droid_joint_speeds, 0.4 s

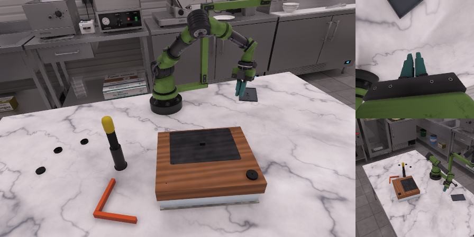R joints -24 44 68 110 153 -88 9, 133 343 84, 16 -17 -97, 73 68 0, 10. Camera 941 -127 592, -80 16 -58, 23 97 -5

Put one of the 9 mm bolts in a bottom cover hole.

[-0.72, 0.32, -0.11, -0.32, -0.16, -0.12, 0.07, 0.90]
